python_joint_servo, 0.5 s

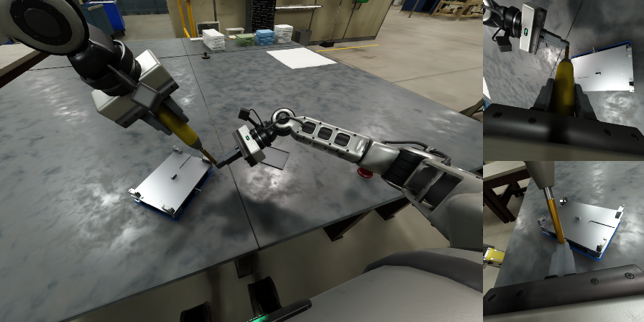R joints 46 46 -55 97 -65 57 -65, 444 -67 104, -1 88 -47, 100 1 0, 0. L joints 120 31 -105 110 101 -58 93, 443 15 259, 31 -35 -88, -18 89 -42, 34. Torso joints 348. Base. Head -18 47. Camera 116 -25 461, 65 -21 -73, -31 -95 0
right.servo_j([0.802, 0.802, -0.968, 1.685, -1.142, 0.991, -1.142])
right.gripper.move(0.000)
left.servo_j([2.099, 0.540, -1.833, 1.917, 1.765, -1.014, 1.624])
left.gripper.move(0.034)
torso.move(0.348)
base.move(0.000, 0.000, 0.000)
head.move(-0.317, 0.818)

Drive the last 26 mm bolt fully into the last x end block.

right.servo_j([0.802, 0.802, -0.967, 1.686, -1.140, 0.990, -1.143])
left.servo_j([2.098, 0.540, -1.833, 1.919, 1.763, -1.010, 1.626])
left.gripper.move(0.000)
head.move(-0.316, 0.818)
